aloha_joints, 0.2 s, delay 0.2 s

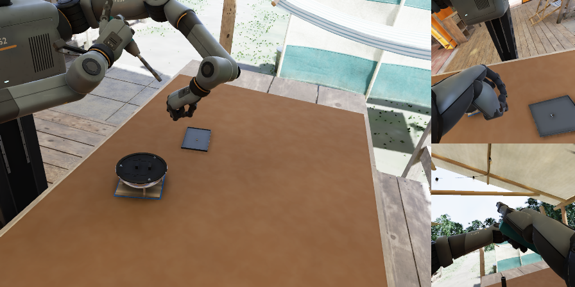R joints 67 55 -70 125 34 28 89, 354 135 1181, -58 79 -22, 41 51 76, 0, tips 71 93 78, 24 42 92, 6 32 80, -12 33 78. L joints 98 55 -116 67 -42 96 58, 525 224 922, -6 28 -96, 81 57 11, 0, tips 17 -39 107, 24 -50 109, 6 -44 66, -13 -42 58. Torso joints 589. Base. Camera 1050 -610 1478, -36 76 -55, 87 48 10
[1.704, 0.955, -2.016, 1.161, -0.725, 1.673, 1.013, 0.00, 0.017, -0.039, 0.107, 0.024, -0.050, 0.109, 0.006, -0.044, 0.066, -0.013, -0.042, 0.058, 1.170, 0.964, -1.215, 2.183, 0.592, 0.487, 1.556, 0.00, 0.071, 0.093, 0.078, 0.024, 0.042, 0.092, 0.006, 0.032, 0.080, -0.012, 0.033, 0.078, 0.589, 0.000, 0.000, 0.000]

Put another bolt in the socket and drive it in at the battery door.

[1.665, 0.921, -1.993, 1.056, -0.540, 1.728, 1.220, 0.00, 0.018, -0.041, 0.106, 0.024, -0.048, 0.107, 0.006, -0.044, 0.066, -0.013, -0.041, 0.059, 0.686, 0.609, -0.975, 2.347, 0.533, -0.028, 1.215, 0.00, 0.066, 0.095, 0.079, 0.024, 0.041, 0.084, 0.006, 0.032, 0.073, -0.012, 0.033, 0.073, 0.591, 0.000, 0.000, 0.000]
